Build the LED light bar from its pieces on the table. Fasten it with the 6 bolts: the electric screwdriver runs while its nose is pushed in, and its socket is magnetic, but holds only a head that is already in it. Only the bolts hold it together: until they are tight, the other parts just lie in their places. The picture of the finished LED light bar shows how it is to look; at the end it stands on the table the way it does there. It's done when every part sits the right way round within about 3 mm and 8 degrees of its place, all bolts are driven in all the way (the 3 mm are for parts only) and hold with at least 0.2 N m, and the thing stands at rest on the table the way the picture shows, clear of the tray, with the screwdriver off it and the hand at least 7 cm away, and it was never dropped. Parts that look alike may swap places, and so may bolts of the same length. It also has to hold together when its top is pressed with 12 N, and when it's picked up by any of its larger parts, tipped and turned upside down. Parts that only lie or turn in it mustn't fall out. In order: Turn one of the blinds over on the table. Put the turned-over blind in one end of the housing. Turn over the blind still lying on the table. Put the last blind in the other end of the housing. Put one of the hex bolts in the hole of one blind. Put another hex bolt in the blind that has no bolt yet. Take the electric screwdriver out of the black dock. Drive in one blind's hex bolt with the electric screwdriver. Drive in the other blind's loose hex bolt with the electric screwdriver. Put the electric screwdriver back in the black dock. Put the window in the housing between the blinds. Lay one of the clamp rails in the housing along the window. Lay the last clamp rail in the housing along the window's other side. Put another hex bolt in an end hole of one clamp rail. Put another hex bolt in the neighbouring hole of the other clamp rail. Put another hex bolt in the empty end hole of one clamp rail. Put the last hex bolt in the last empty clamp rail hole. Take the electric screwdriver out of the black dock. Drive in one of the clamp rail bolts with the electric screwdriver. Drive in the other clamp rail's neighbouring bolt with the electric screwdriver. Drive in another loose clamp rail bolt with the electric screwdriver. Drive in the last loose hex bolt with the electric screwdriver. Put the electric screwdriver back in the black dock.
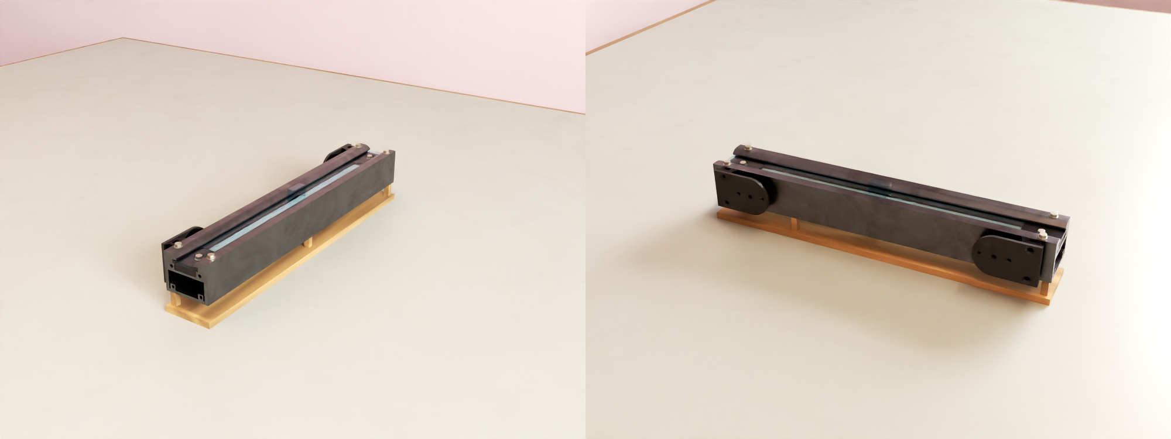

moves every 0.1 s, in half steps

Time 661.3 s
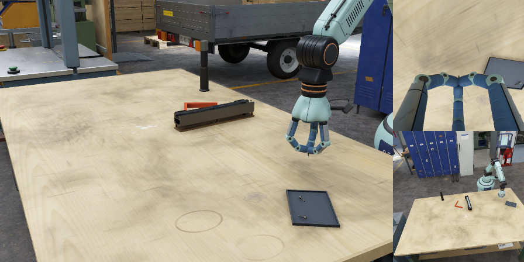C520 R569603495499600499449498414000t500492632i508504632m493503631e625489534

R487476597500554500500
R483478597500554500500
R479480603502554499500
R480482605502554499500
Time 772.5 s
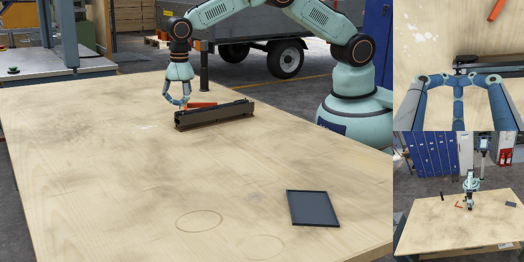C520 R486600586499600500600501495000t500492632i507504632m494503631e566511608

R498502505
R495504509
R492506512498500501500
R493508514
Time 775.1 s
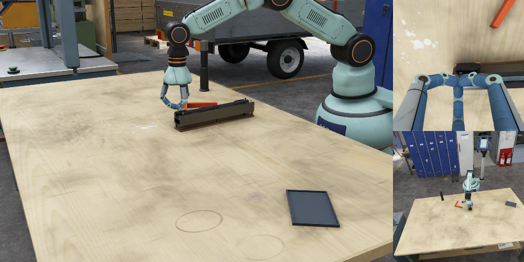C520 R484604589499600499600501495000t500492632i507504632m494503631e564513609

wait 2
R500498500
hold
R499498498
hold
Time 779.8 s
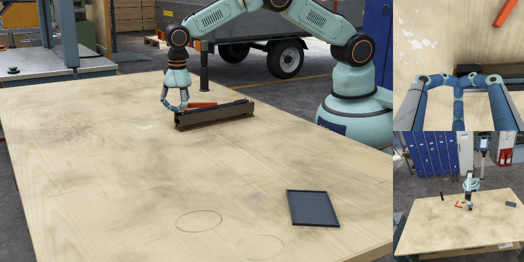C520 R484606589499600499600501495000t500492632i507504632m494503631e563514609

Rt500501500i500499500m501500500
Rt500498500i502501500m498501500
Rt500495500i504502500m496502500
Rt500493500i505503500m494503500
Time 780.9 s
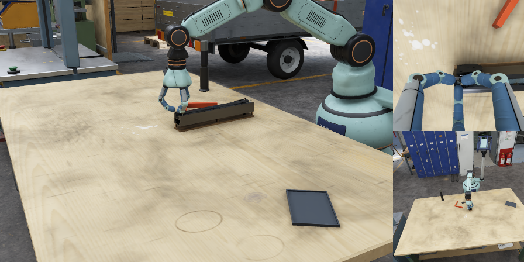C520 R484606589499600499600501495014t500485632i513507632m487507633e563514609

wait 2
R502498499
R502494499
R502488499
R500482500
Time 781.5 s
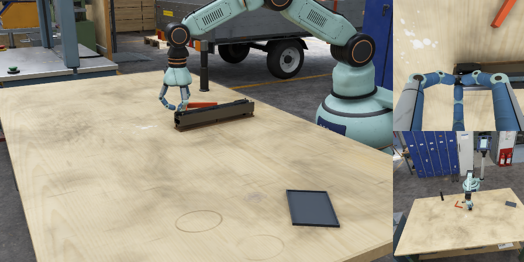C520 R484604589499600499600501495014t500485632i513507632m487507633e564513609

R500482500
R503484501
R503486501
R500490500
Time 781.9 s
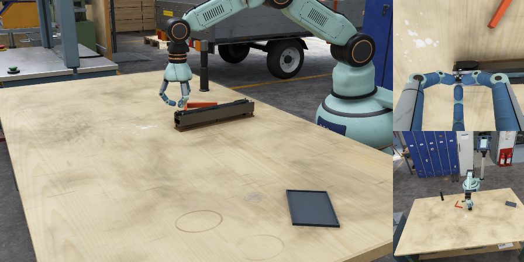C520 R484601589499600499600501495014t500485632i513507632m487507633e565512609

hold
hold
R500500500
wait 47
Rt500499502i501501502m499501502
Rt500487510i511507510m489506510
Rt500465517i531518517m469518517
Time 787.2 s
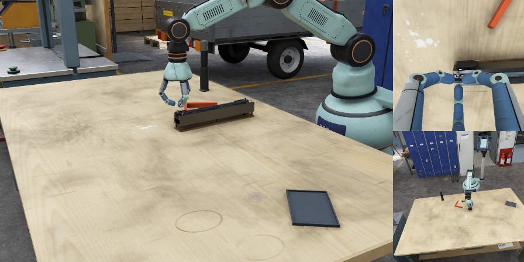C520 R484601589499600499600501495020t500482636i515509635m485509636e564512609

Rt500445513i546527514m454526513
Rt500450504i544525505m456525504
Rt500467497i531518497m469518497
hold
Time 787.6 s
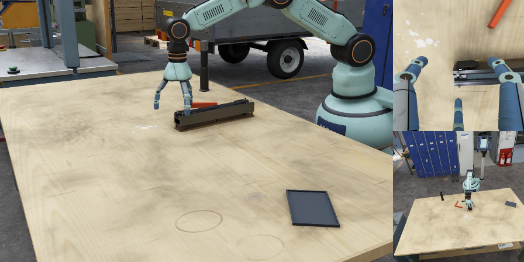C520 R484601589499600499600501495135t500423648i565537649m435537649e564512609

hold
hold
hold
hold
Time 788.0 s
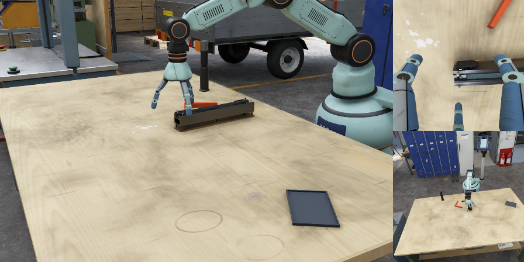C520 R484601589499600499600501495142t500418646i571541647m429541647e565512609

R501496506500504500500t500511500i491495500m509495500
R503488516500514500500t500513500i490494500m510494500
R503480527500528500500t500512500i490494500m510495500
R503474538500540500500t500508500i491495500m509495500
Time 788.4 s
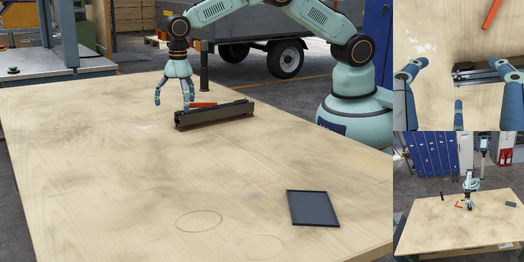C520 R484598592499600499599501484124t500431647i561535647m439535647e565510611

R506466550500546500500t500505500i490494500m509495500
R511456561500548500500t500505500i490494500m509495500
R514450572499548498500t500505500i491495500m509495500
R518444586501550497500t500507500i490494500m509494500
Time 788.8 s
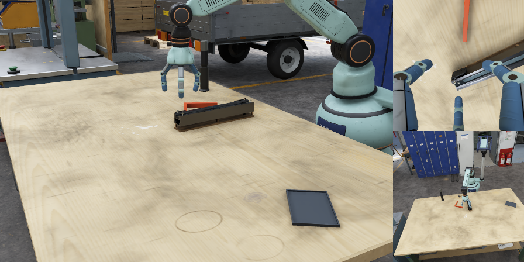C520 R486589605499600499587501450103t500438647i550529647m450529647e569502617

R518446592502550499500t500508500i490494500m509494500
R520450592500548500500t500508500i490494500m509494500
R520452592500548500500t500508500i496498500m509495500
R515452596501548497500t500508500i496498500m504498500
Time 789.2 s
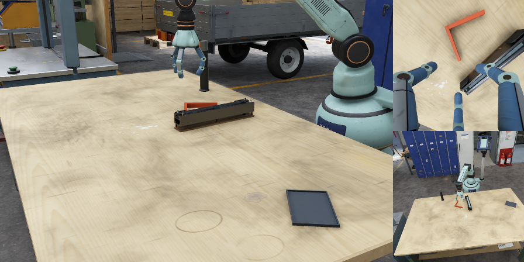C520 R491578625498600499562500422080t500447647i539522647m460523647e576494625

R514454598501548497500t500508500i496498500m504498500
R517458599502548499500t500501500i496498499m504498499
R518460597502548499500t500511498i483490495m518490495
R515462596502550499500t500522495i471483489m529484489
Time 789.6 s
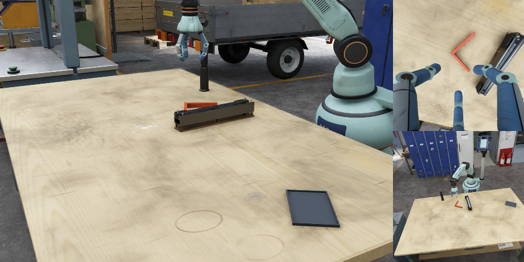C520 R494568647499600499529500404065t500455647i533519646m468519646e579491633

R513466597500548500500t500526493i472484488m528484488
R510470600500548500500t500496502i513507504m487507504
R510470600502548499500t500486504m477513508
R515470600502548499500
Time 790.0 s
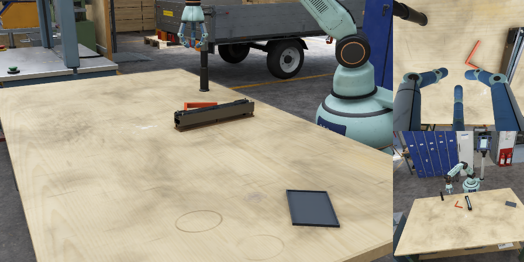C520 R496562666498600499497499400035t500469645i519511643m481511643e579491642

R517470599500548500500
R516474602500548500500i503502500
R517478604502548499500
R519486601502548499500
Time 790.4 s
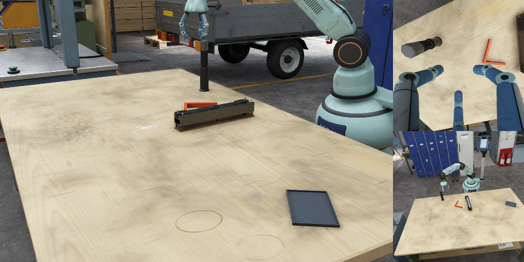C520 R500556688498600500461499408065t500459647i535520647m465520646e578494652

R518490592500548500500
R513492586500548500500
R512498578502548499500
R512502564502550499500
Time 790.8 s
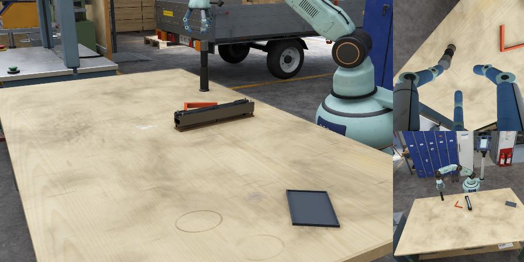C520 R503553710499600500427499432066t500459647i535520646m465520646e576501663

R512506547500544500500
R509506535500534500500
R505504522500522500500
R502502510
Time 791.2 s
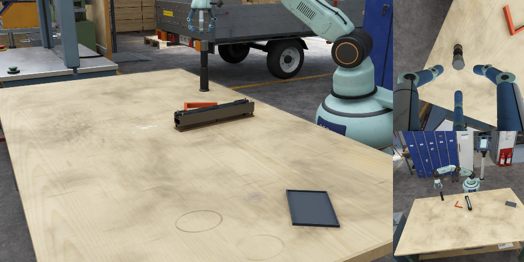C520 R505554719499600500411499454066t500459647i535520646m465520646e576504669

hold
hold
hold
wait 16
R500502500
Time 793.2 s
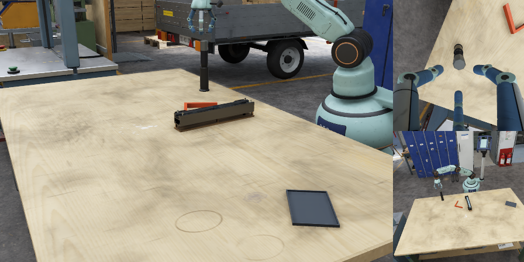C520 R505555719499600500411499454066t500459647i535520646m465520646e576504669

R502508499
R504512498502502499500
R505516496
R508522494502504499500
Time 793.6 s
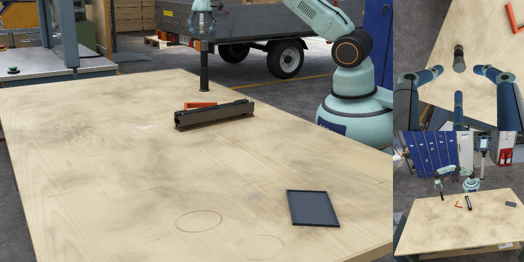C520 R506557718499600501411500455066t500459647i535520646m465520646e577503667

R510526493
R509526492
R506528493500502500500
R505536496
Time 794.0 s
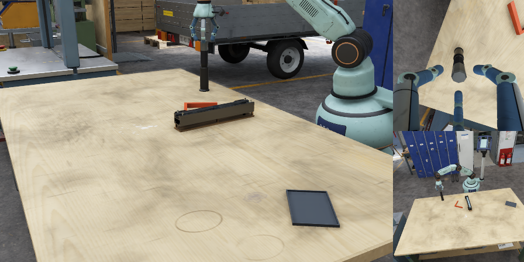C520 R508564717499600501410500457066t500459647i535520646m465520646e578500665

R503552497
R502564499
R503566501
R504562500
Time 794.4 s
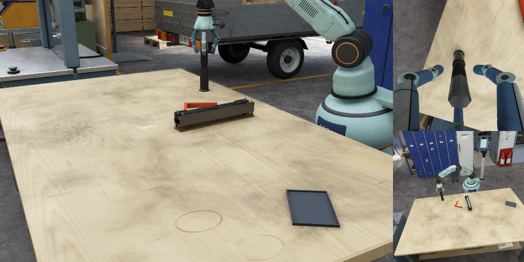C520 R509576717499600501410500457066t500459647i535520646m465520646e577500664

R504552498
R502540499
R500526500
R498516501
